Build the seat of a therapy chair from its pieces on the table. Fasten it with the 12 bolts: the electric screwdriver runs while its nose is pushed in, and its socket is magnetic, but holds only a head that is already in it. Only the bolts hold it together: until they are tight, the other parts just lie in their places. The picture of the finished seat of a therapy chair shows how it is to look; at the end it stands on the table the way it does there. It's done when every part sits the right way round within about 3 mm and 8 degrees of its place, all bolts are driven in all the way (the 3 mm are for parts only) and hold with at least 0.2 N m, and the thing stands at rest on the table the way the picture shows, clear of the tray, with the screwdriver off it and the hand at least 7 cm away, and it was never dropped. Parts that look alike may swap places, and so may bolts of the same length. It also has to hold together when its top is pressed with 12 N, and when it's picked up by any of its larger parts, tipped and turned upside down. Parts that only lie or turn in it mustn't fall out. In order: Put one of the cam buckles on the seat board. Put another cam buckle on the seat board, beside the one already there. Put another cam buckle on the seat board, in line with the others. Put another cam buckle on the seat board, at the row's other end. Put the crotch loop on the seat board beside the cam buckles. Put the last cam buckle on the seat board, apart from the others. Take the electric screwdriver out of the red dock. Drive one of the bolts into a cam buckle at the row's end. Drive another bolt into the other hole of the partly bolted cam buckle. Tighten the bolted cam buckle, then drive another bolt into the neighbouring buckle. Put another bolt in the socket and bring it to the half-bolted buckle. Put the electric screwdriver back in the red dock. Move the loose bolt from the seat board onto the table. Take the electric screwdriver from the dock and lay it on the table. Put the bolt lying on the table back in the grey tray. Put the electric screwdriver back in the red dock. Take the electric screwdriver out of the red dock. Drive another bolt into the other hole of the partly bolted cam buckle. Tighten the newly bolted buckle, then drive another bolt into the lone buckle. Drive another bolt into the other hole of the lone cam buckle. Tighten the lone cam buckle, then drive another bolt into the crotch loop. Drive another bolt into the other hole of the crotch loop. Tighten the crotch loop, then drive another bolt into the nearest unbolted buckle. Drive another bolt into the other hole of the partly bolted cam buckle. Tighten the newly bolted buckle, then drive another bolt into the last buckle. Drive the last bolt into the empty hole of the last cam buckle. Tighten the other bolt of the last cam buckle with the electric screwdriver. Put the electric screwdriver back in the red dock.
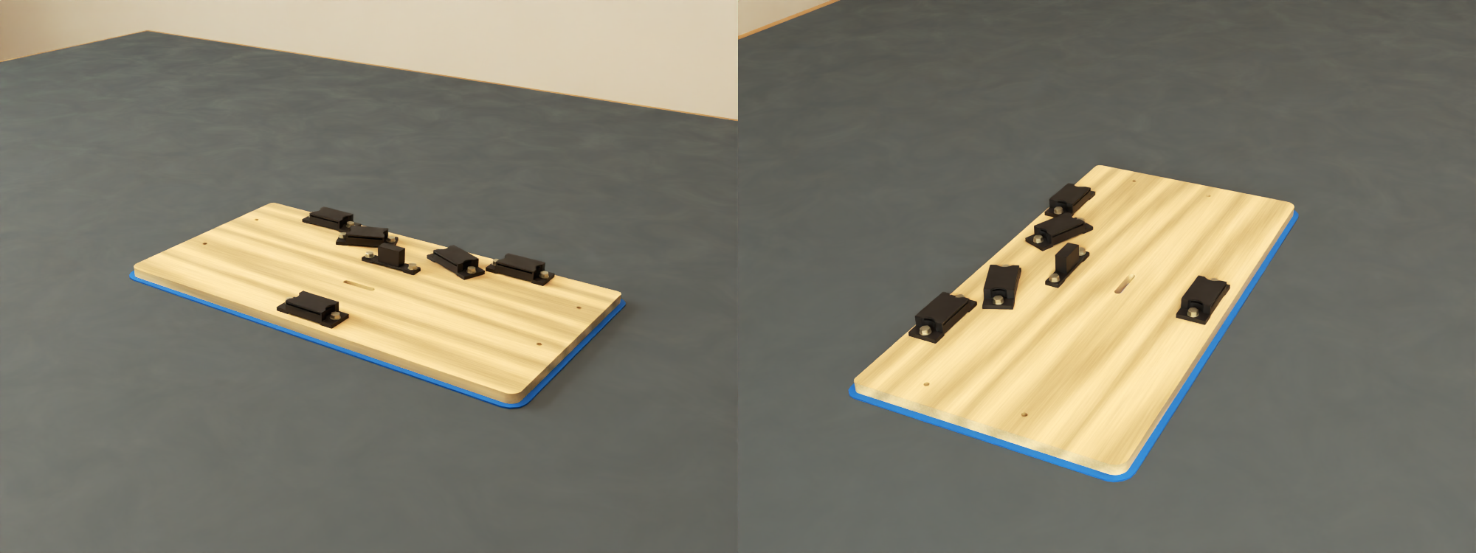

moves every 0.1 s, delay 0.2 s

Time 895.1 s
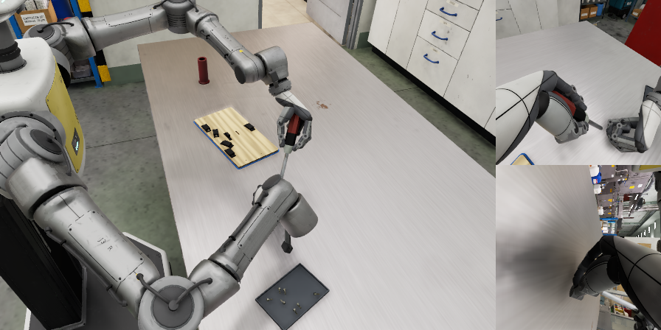C542 R521696425535567565412499548000t519547622i520556623m507548570r489546562e467648321 L530659450475579444404473506019t515470633i527436635m507433634r489454560e448599534

Lt491473490
Rt500504499i500497499 Lt491473490
Rt500504499 L498498501t491473490
Lt491473490e501499497
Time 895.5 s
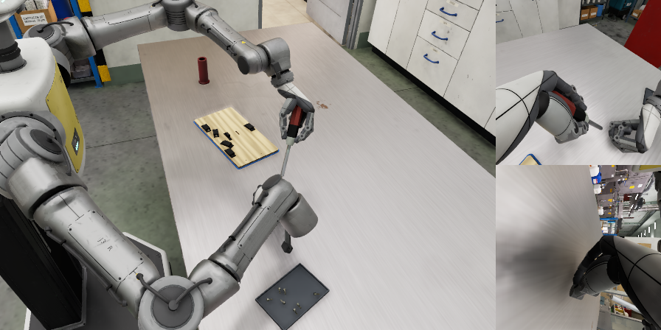C542 R521696425535567565412499548000t519547622i520556623m507548570r489546562e467648321 L531657451475579444404473506019t515470633i527436635m507433634r489454560e447598534

Lt491473490
Rt500504498 Lt491473490
R499499500t500504498 Lt491473490
Rt500504498 Lt491473490
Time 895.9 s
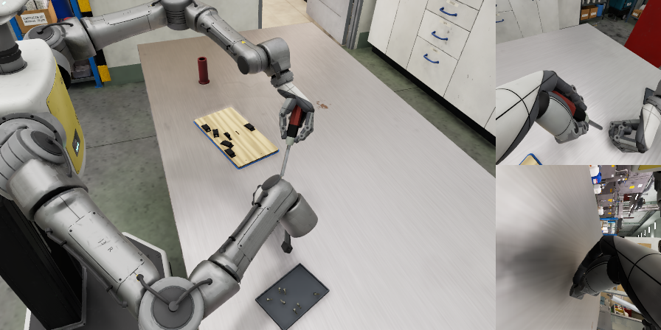C542 R521696425535567565412499548000t519547622i520556623m507548570r489546562e467648320 L531657451475579444404473506019t515470633i527436635m507433634r489454560e447597534

Rt500504498 Lt491473490
Rt500504498 Lt491473490
Rt500504498 Lt491473490
Rt500504498 Lt491473490
Rt500504498 Lt491473490
Rt500504498 Lt491473490
Lt491473490
Lt491473490
Lt491473490
Lt491473490
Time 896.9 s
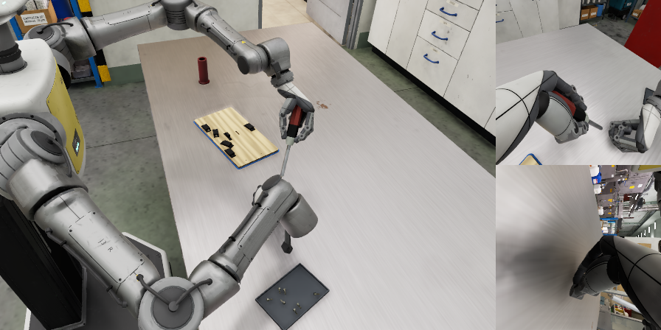C542 R521696425535567565412499548000t519547622i520556623m507548570r489546562e467649320 L531657451475579444404473506019t515470633i527436635m507433634r489454560e447597534

Lt491473490
Lt491473490
Lt491473490
Lt491473490
Lt491473490
Lt491473490
Lt491473490
Lt491473490
Lt491473490
Lt491473490
Lt491473490
Lt491473490
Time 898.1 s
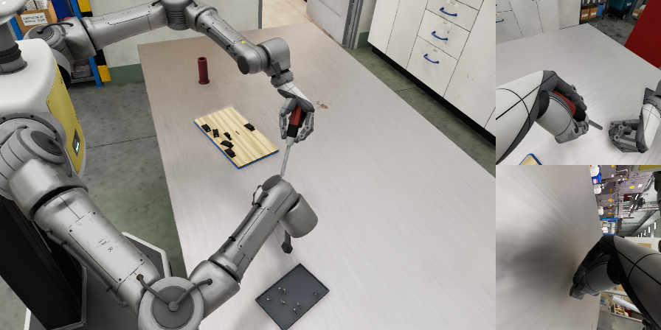C542 R521696425535567565412499548000t519547622i520556623m507548570r489546562e467649320 L531657451475579444404473506019t515470633i527436635m507433634r489454560e447597534

Lt491473490
Lt491473490
Lt491473490
Lt491473490
Lt491473490
Lt491473490
Lt491473490
Lt491473490
Lt491473490
Lt491473490
Lt491473490
Lt491473490
Lt491473490
Lt491473490
Lt491473490
Lt491473490
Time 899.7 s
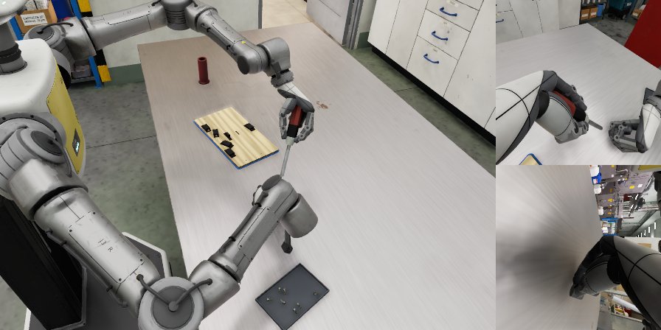C542 R521696425535567565412499548000t519547622i520556623m507548570r489546562e467649320 L531657451475579444404473506019t515470633i527436635m507433634r489454560e447597534

R499497500 L497497503t491473490
R499493499499501500500 L494494510503500499500t491473490m500513494
R501488495498504501500 L490491519506500497500t491473490
R503481486496511503500t500500499i500500499m500499503r500498503 L484487530509500496500t491473490
R505477478494517505500t499495500i499504501m500499504r500498507e494472481 L480485539512500496500t491473490e481476522
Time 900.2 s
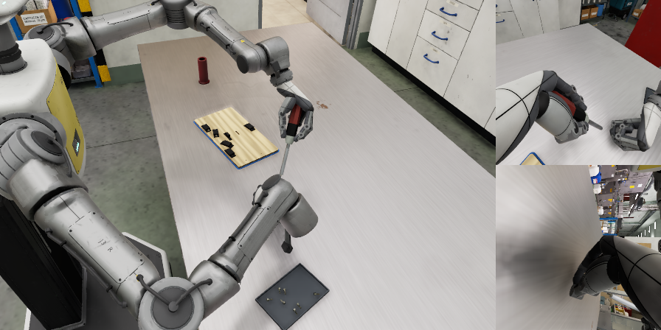C542 R521695424535568564413499549000t519547622i520556623m507548570r489546562e467647319 L530656454476581446404474505019t515470633i527436635m507433634r489454560e445595537

R506476470492522507500t499492500i499506501m500499509r500497507 L477485543514500495500t491473490
R507478466491524508500i499505501r500499506 L477488544514500494500t491473490
R508481465491525509500 L478494546514500495500t491473490e476484522
R508484464492526510500i500501500m499500502 L478498548514500495500t491473490
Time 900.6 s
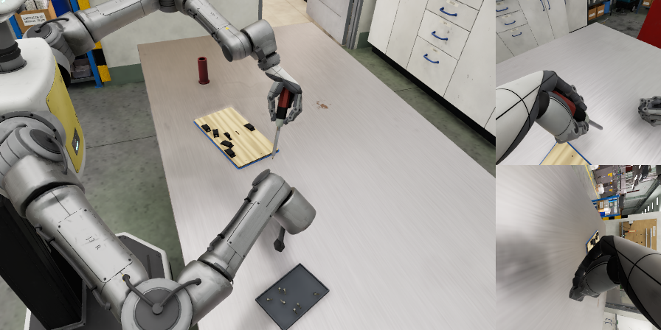C542 R525686412544578545430498571000t518541622i519561624m507547576r489543569e462632309 L522651471483591462402481500019t515470633i527436635m508433634r489454560e435584548

R506487463494526511500m499500502 L478501548515500495500t491473490
R504489463495525511500 L477504547515500495500t491473490e476494520
R503493462496525511500 L477508546514500495500t491473490
R503496462497525512500 L480512541512500496500t491473490
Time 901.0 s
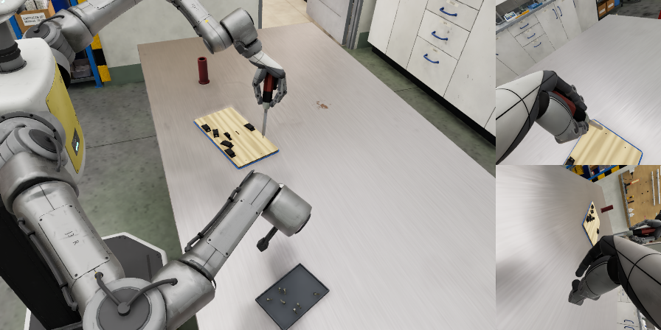C542 R528680395543588519462499593000t518539622i519563624m506547580r489543571e456619301 L513651493491598482401490497019t515470633i527436635m508433634r489454560e423580558

R503499461498526512500 L485516531509500498500t491473490
R501503460499526512500 L491517518506500499500t491473490
R499507460500525513500 L496513507t491473490e501506502
R497510460501525513500 L498507502t491473490
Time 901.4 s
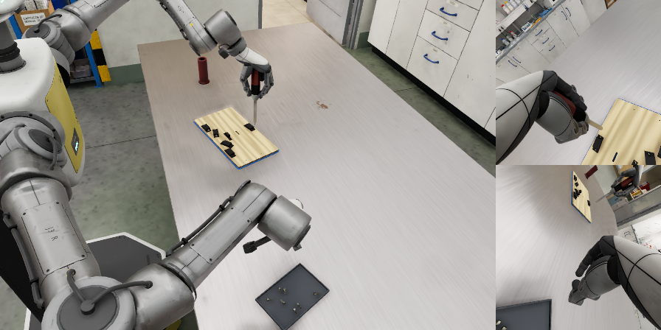C542 R529680377530595501500499600000t518539622i519563624m506547580r489543571e449611296 L506658509496600498400496495019t515470633i527436635m508433634r489454560e416583565

R497511460503525512500 Lt491473490
R495514461504525511500 Lt491473490
R492517462504525510500 Lt491473490
R492517467504522509500 Lt491473490
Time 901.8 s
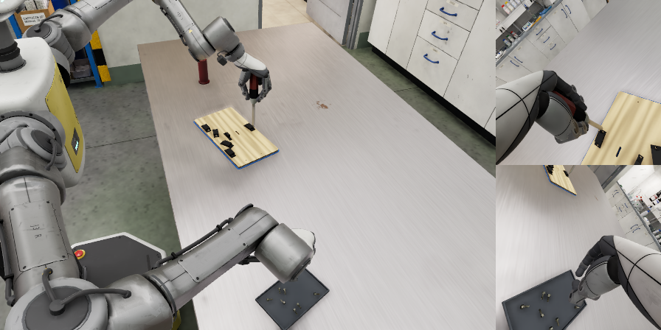C542 R527685359510599497538499593000t518539622i519563624m506547580r489543571e443606293 L505661510496600500400496495019t515470633i527436635m508433634r489454560e416584565

R494512477504516506500 L499499501t491473490
R497507486502509504500 L499499501t491473490
R498502494500504502500 Lt491473490m498513494
Lt491473490
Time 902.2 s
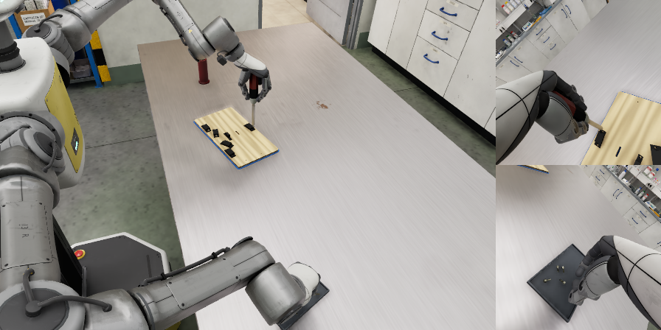C542 R524692346497600502563500578000t518539622i519563624m506547580r489543571e439604291 L505661510496600500400496495019t515470633i527436635m508433634r489454560e416584565

Lt491473490
Lt491473490
Lt491473490
Lt491473490
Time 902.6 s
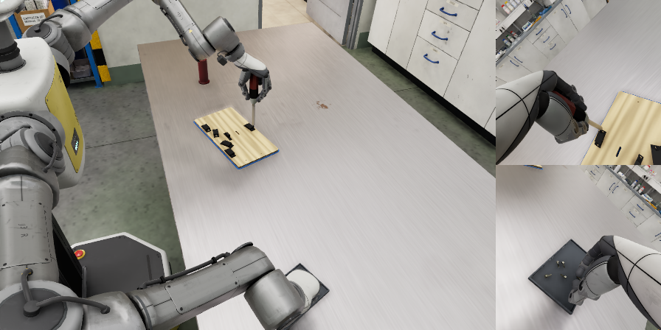C542 R524692345496600502564501577000t518539622i519563624m506547580r489543571e439604291 L505661510496600500400496495019t515470633i526436635m506433634r489454560e416584565

Lt491473490
Lt491473490
Lt491473490
Lt491473490
Lt491473490
Lt491473490
Lt491473490
Lt491473490
Lt491473490
Lt491473490
Lt491473490
Lt491473490
Lt491473490
Lt491473490
Lt491473490
Lt491473490
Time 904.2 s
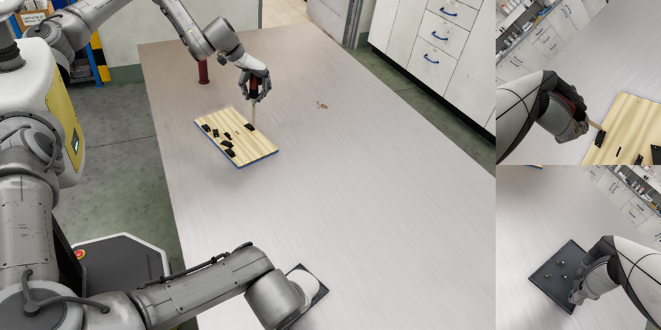C542 R524692345496600502564501577000t518539622i519563624m506547580r489543571e439604291 L505661510496600500400496495019t515470633i526436635m506433634r489454560e416584565

Lt491473490
Lt491473490
Lt491473490
Lt491473490
Lt491473490
Lt491473490
Lt491473490
Lt491473490
Lt491473490
Lt491473490
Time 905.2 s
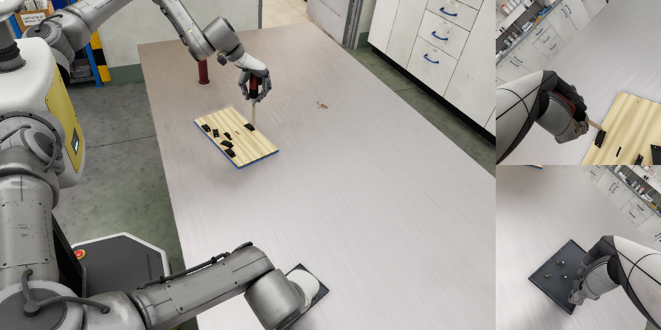C542 R524692345496600502564501577000t518539622i519563624m506547580r489543571e439604291 L505661510496600500400496495019t515470633i526436635m506433634r489454560e416584565

Lt491473490
Lt491473490
Lt491473490
Lt491473490
Lt491473490
Lt491473490
Lt491473490
Lt491473490
Lt491473490
Lt491473490
Lt491473490
Lt491473490
Lt491473490
Lt491473490
Lt491473490
Lt491473490
Lt491473490
Lt491473490
Lt491473490
Lt491473490
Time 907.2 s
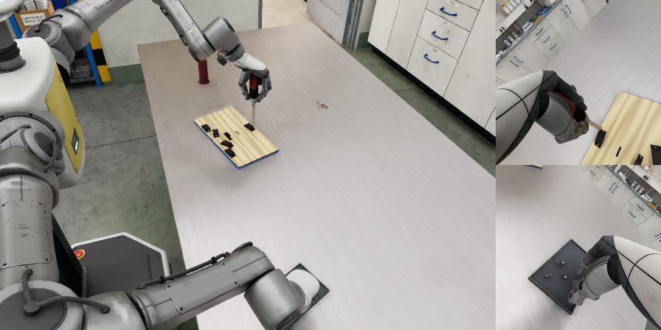C542 R524692345496600502564501577000t518539622i519563624m506547580r489543571e439604291 L505661510496600500400496495019t515470633i526436635m506433634r489454560e416584565

Lt491473490
Lt491473490
Lt491473490
Lt491473490
Lt491473490
Lt491473490
Lt491473490
Lt491473490
Lt491473490
Lt491473490
Lt490473490
R497500502 L499500501t490473490
R494502506 L499503503t490473490
R491505509 L498506504t490473490
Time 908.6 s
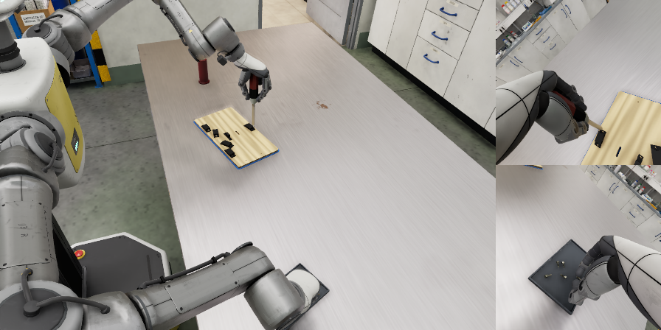C542 R524692346496600502564501577000t518539622i519563624m506547580r489543571e439604291 L505661510496600500400496495019t515470633i526436635m506433634r489454560e416584565

R490508511e502502501 L498507503t490473490
R491509509 L498506502t490473490
R495507505 L499503501t490473490
R498505502 L499500500t490473490m500513494
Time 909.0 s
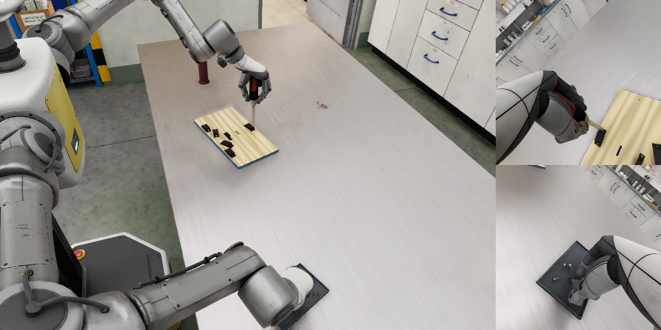C542 R521695349496600502564501577000t518539622i519563624m506547580r489543571e439604291 L505664511496600500400496495019t515470633i526436635m506433634r489454560e416586566

L496499500t490473490
R499500500 L496499501t490473490
L500499502t490473490
Lt490473490
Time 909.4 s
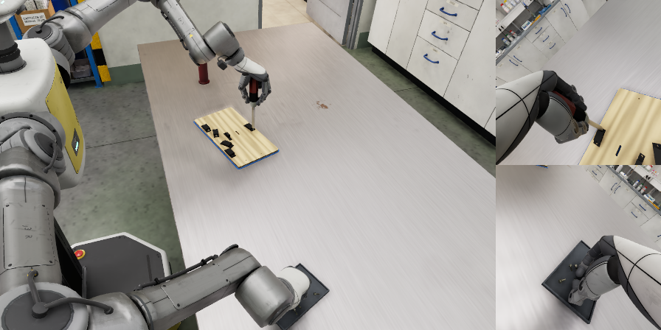C542 R520697350496600502564501577000t518539622i519563623m506547580r489543571e440605291 L505665511496600500400496495019t515470633i527436635m507433634r489454560e416587566

L498499501t490473490
L496498500t491473490
Ri499500501 L500498499t490473490
L502498499t490473490
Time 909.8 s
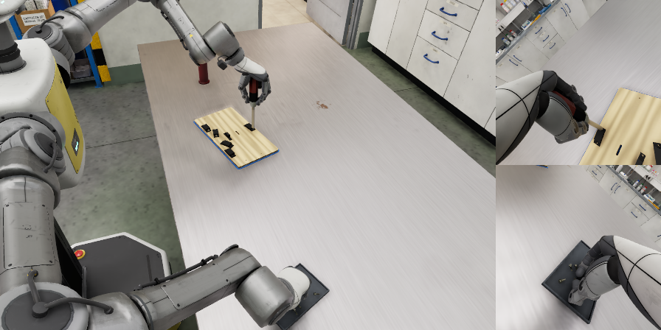C542 R520697350496600502564501577000t518539622i519562623m506547580r489543571e440605291 L505665511496600500400496495019t515470633i527436635m507433634r489454560e416587566

L498498499t491473490
L496498500t491473490
L500499501t490473490e502498499
Ri499501501 L502499501t490473490
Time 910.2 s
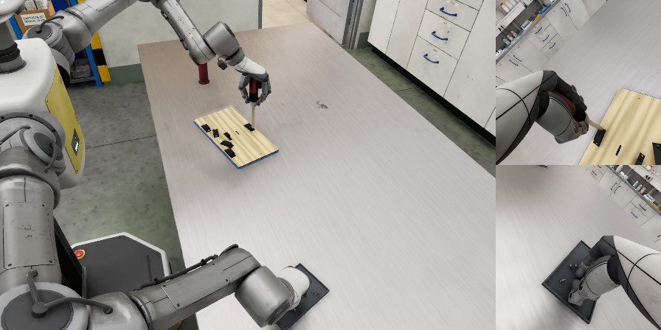C542 R520697350496600502564501577000t518539622i519562623m506546580r489543571e440605291 L505665511496600500400496495019t515470633i527436635m507433634r489454560e416587566

L498499501t491473490
L495500500t490473490
L497500500t490473490
L500500501t490473490
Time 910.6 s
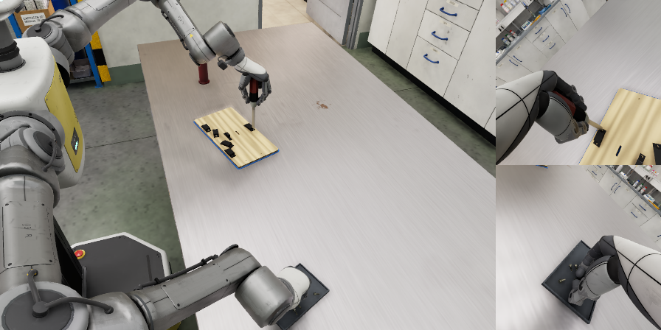C542 R520697350496600502564501577000t518539622i519562624m506546580r489543571e440605291 L505665511496600500400496495019t515470633i527436635m507433634r489454560e416586566

Lt490473490
Lt491473490
Lt491473490
Lt491473490
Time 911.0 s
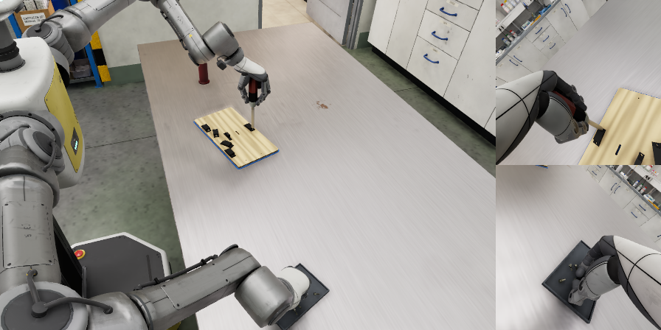C542 R520697350496600502564501577000t518539622i519562624m506546580r489543571e440605291 L505665511496600500400496495019t515470633i527436635m507433634r489454560e416586566

Lt491473490
Lt491473490
Lt491473490
Lt491473490
Lt491473490
Lt491473490
Lt491473490
Lt491473490
Lt491473490
Lt491473490
Lt491473490
Lt491473490
Lt491473490
Lt491473490
Lt491473490
Lt491473490
Ri499501501 Lt491473490
Lt491473490
Lt491473490
Lt491473490
Lt491473490
Lt491473490
Lt491473490
Lt491473490
Lt491473490
Lt491473490
Lt491473490
L500499500t491473490
L501496500t491473490
L501492501t491472490i498510496
Ri499502501 L502488501t491473490
L502487501t491473490
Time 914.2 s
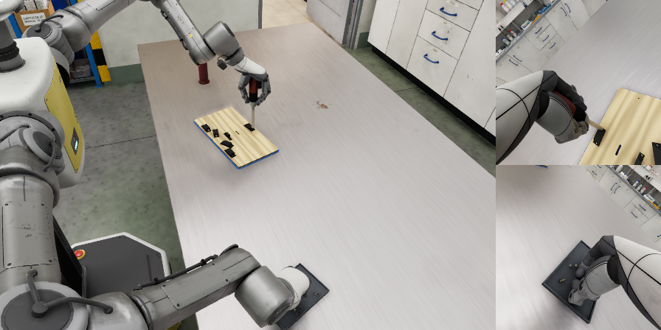C542 R520697350496600502564501577000t518539622i519562624m506546580r489543571e440605291 L505664511496600500400496495019t515470633i527436635m507433634r489454560e416586566

Lt491473490
L500496500t491473490i497510497
Lt491473490
Lt491473490
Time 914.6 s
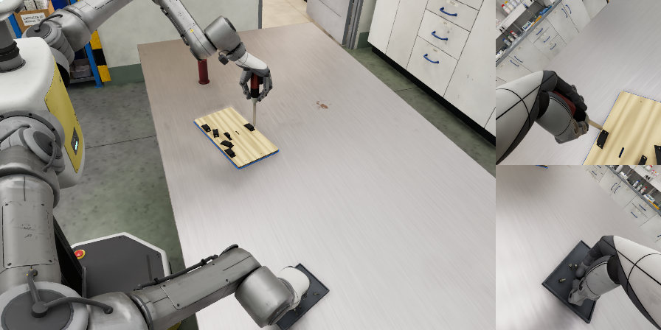C542 R520697350496600502564501577000t518539622i519563624m506546580r489543571e440605291 L506661511496600500400496495019t515470633i527436635m507433634r489454560e416584565

Lt491473490
Lt491473490
Ri499502502 Lt491473490
Lt491473490
Lt491473490
Lt491473490
Lt491473490
Lt491473490
Lt491473490
Lt491473490
Ri499502501 Lt491473490
Lt491473490
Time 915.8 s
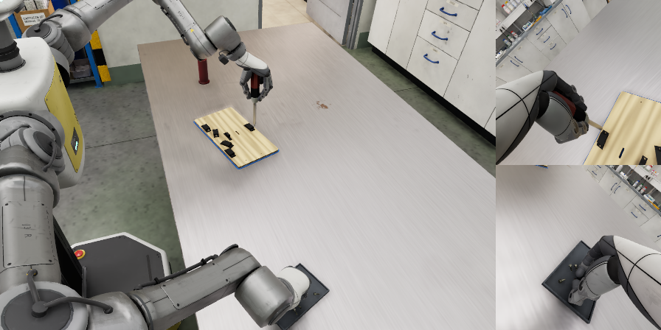C542 R520697350496600502564501577000t518539622i519562624m506546580r489543571e440605291 L506661511496600500400496495019t515470633i527436635m507433634r489454560e416584565

Lt491473490
Lt491473490
Lt491473490
Lt491473490
Lt491473490
Lt491473490
Lt491473490
Lt491473490
Lt491473490
Lt491473490
Lt491473490
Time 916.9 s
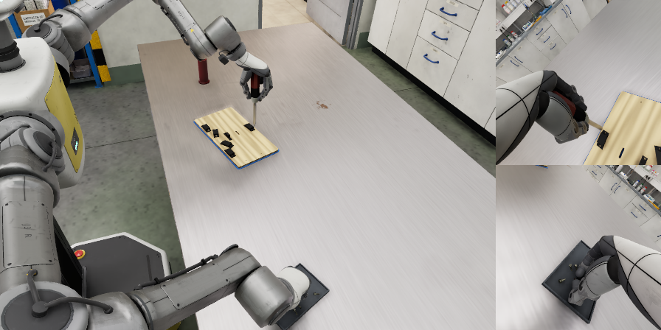C542 R520697350496600502564501577000t518539622i519562624m506546580r489543571e440605291 L506661511496600500400496495019t515470633i527436635m507433634r489454560e416584565

Lt491473490
Lt491473490
Lt491473490
Lt491473490
Lt491473490
Lt491473490
L498500500t491473490
L496503500t492473490
L495505500t492473490
L496507500t492473490
L497507500t492473490
L498504500t492473490
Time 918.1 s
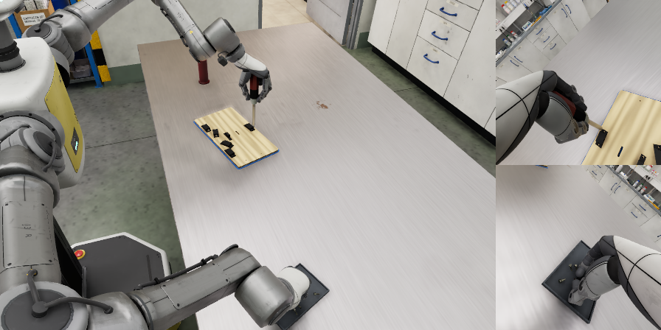C542 R520697350496600502564501577000t518539622i519563624m506546580r489543571e440605291 L505663511497600500400496495019t515470633i527436635m507433634r489454560e416586566

Lt492473490
L497499500t492473490
L496499500t492473490
L499499501t492473490
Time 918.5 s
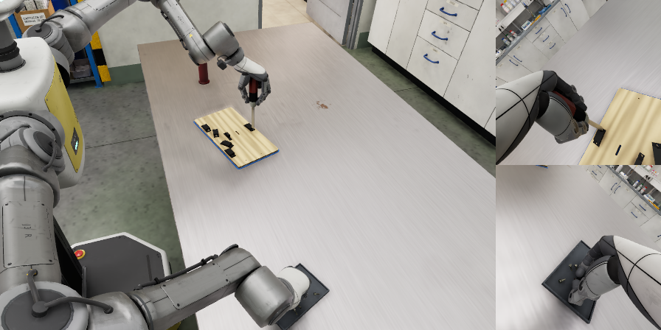C542 R520697350496600502564501577000t518539622i519562624m506546580r489543571e440605291 L505665511496600500400496495019t515470633i527436635m507433634r489454560e416587566

L502498502t492473490
Ri499502501 L499498501t492473490m499512495
L496499500t492473490
L499499500t492473490
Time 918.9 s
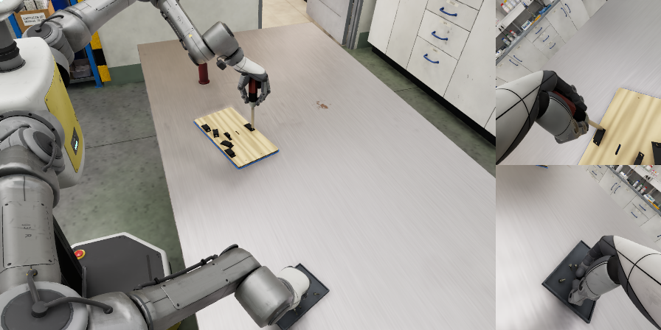C542 R520697350496600502564501577000t518539622i519563624m506546580r489543571e440605291 L505665511496600500400496495019t515470633i527436635m507433634r489454560e416587566

L502499500t492473490e504498496
L499499500t492473490m499513494
Ri499502502 L496499500t492473490
L499499501t492473490i498511496
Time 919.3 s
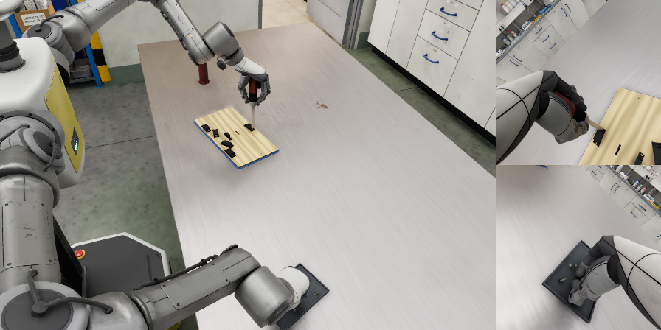C542 R520697350496600502564501577000t518539622i519563623m506547580r489543571e440605291 L505665511496600500400496495019t515470633i527436635m507433634r489454560e416586566

L502499501t492473490
L499499501t492473490
L496500501t492472490i497510496
Lt492473490
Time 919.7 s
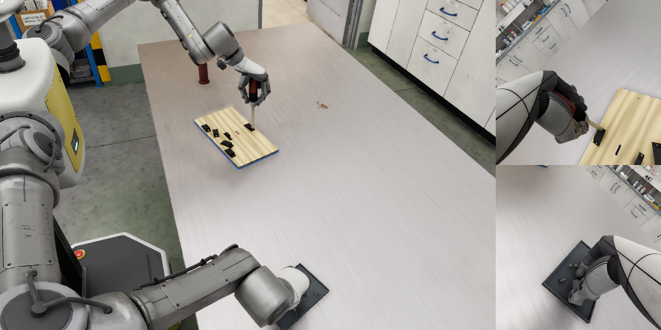C542 R520697350496600502564501577000t518539622i519563624m506547580r489543571e440605291 L505665511496600500400496495019t515470633i527437635m506433634r489454560e416586566

L500499500t492473490
Lt492473490
Lt492473490
Ri499503501 Lt492473490
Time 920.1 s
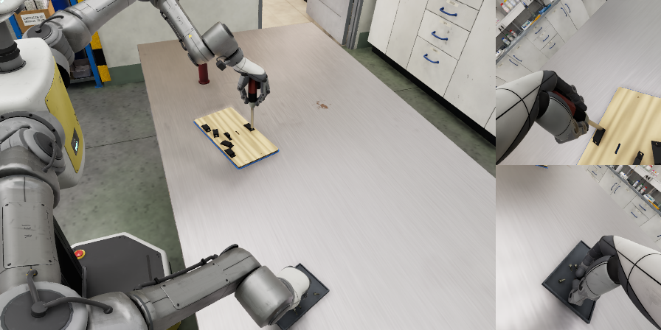C542 R520697350496600502564501577000t518539622i519562624m506546580r489543571e440605291 L505665511496600500400496495019t515470633i527436635m506433634r489454560e416586566

Lt492473490
Lt492473490
Lt492473490
Lt491473490
Lt491473490
Lt491473490
Lt491473490
Lt491473490
Lt491473490
Ri499502502 Lt491473490
Lt491473490
Lt491473490
Lt491473490
Lt491473490
Lt491473490
Lt491473490
Lt491473490
Lt491473490
Lt491473490
Lt491473490
Lt491473490
Lt491473490
Lt491473490
Lt491473490
Ri499502501 Lt491473490
Rt500501500i500499500 Lt491473490
R499501500t501504500i501495500 L499499500t491473490
R499502500 L500499499t491473490
Rt501504500 L500499498t491473490
Rt501504500i500496500 L500500499t491473490i497511496
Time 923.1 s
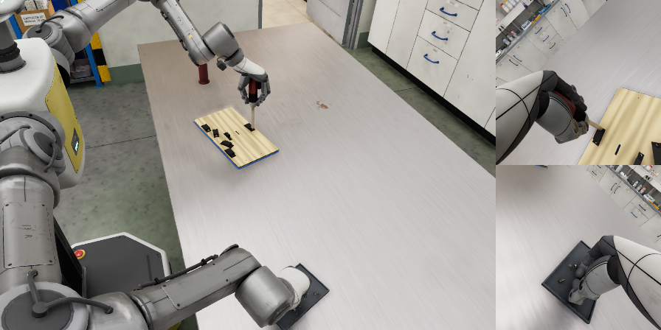C542 R521697350496600502564500577000t518542622i520559623m506547580r489543571e440605291 L505665511496600500400496495019t515470633i527436635m506433634r489454560e416587566

Rt499500500i499500500 L500501500t491473490
R498501500t500503499i500497499m500500499r500500499 L499501501t491473490
R498501500t500504498i500497498m501500496r500500497 L497500501t491473490
Rt500504499 L495499501t491473490m500512495
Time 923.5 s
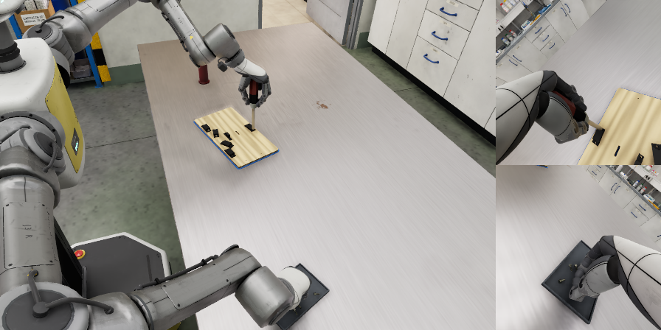C542 R520698350496600502564501577000t519544622i520557623m506547580r489543571e440606291 L505666510496600500400496495019t515470633i526436635m506433634r489454560e417587566

Rm500500496r500500497 L498499501t490473490
Rm500500497r500500497 L502499501t490473490
Rt500503499m500500497r500500497 L499499500t490473490
Rt500503499m500500497r500500497 L496498500t491472490
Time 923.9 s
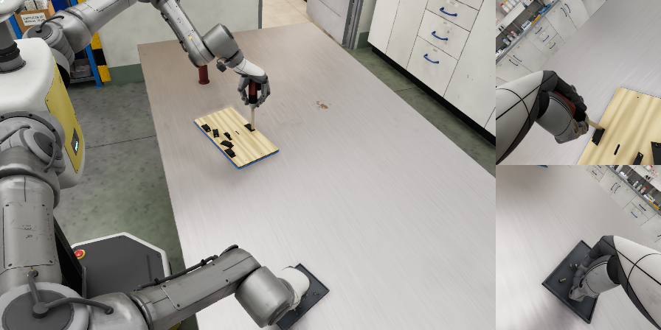C542 R520698350496600502564501577000t519544622i520556622m507547575r489543567e440606291 L505666511496600500400496495019t515470633i526436635m507433634r489454560e417587566

Rt500503499m500500497r500501497 L499499499t490473490
Rt500503499m500500497 L502499499t490473490
Rt500503499m500501498r500501498 L499499499t490473490
Rt500503499m500501498r500501499 L496499500t491472490
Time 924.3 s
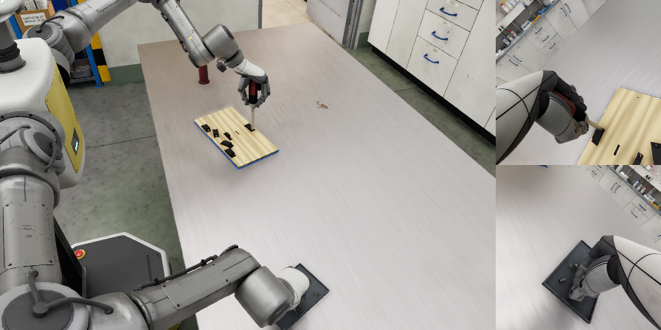C542 R520698350496600502564501577000t519544622i520556622m507547571r489544563e440606291 L505666510496600500400496495019t515470633i526436635m507433634r489454560e417587566

Rt500503499 L499499501t490473490
Rt500503499 L502499502t490473490
Rt500503499 L500499501t490473490
Rt500503499r500501499 L496500501t491472490
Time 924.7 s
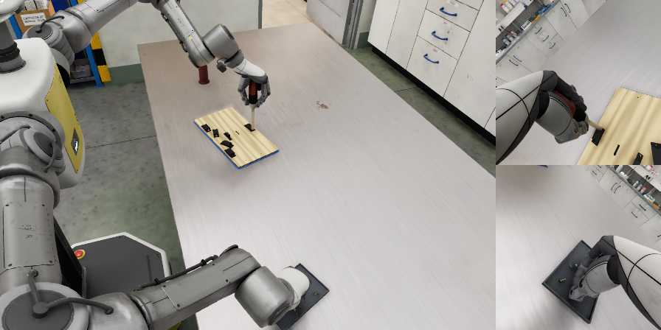C542 R520698350496600502564501577000t519544622i520556622m507548570r489545562e440606291 L505666511496600500400496495019t515470633i526436635m507433634r489454560e417588566

Rt500503499 L497500501t490472490
Rt500503499 L499500501t490473490
Rt500503499 L500502500t490473490
Rt500503499 L499503500t490473490
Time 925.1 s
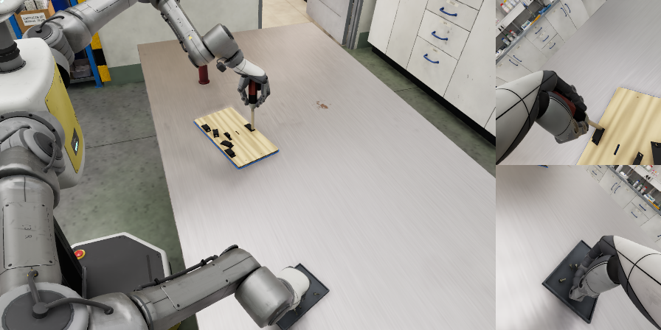C542 R520698350496600502564501577000t519544622i520556622m507548570r489546561e440606291 L505666511497600500400497495019t515470633i526436635m507433634r489454560e416588566

Rt500503499 L499504501t490472490
Rt500503499 L499505501t490472490
Rt500503499 Lt490472490
Rt500503499 Lt490472490
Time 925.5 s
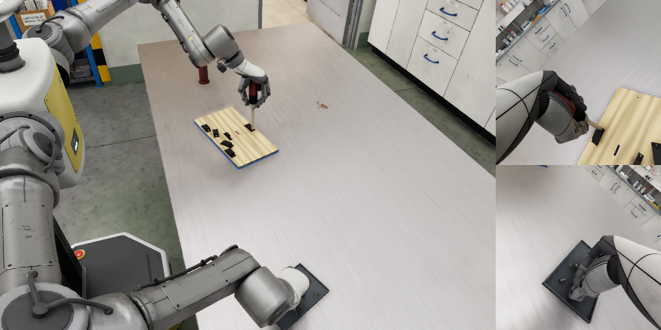C542 R520698350496600502564501577000t519544622i520556622m507548570r489546561e440606291 L505667511497600500400497495019t515470633i526436635m507433634r489454560e417588566

Rt500503499 L498503501t490472490
Rt500503499 Lt490472490
Rt500503499 Lt490473490
Rt500503499 Lt490473490
